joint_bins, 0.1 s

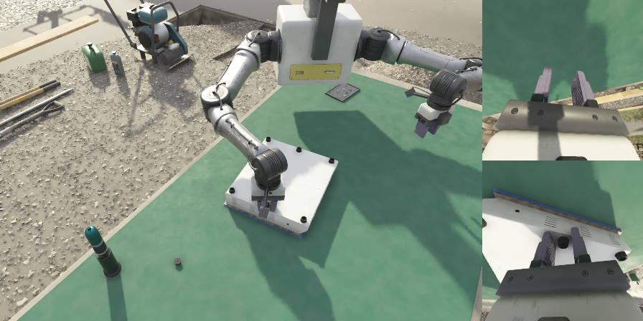R joints 83 29 -81 61 82 -92 33, 673 -248 72, 0 0 -100, -2 -100 0, 30. L joints 82 59 -68 115 93 -106 76, 460 299 168, 1 0 -100, -34 94 0, 36. Torso joints 173. Base. Camera 1294 -343 878, -71 2 -70, 4 100 -1

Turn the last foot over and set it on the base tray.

130 128 129 128 129 125 128 81 128 128 128 128 128 128 128 99 128 128 128 128
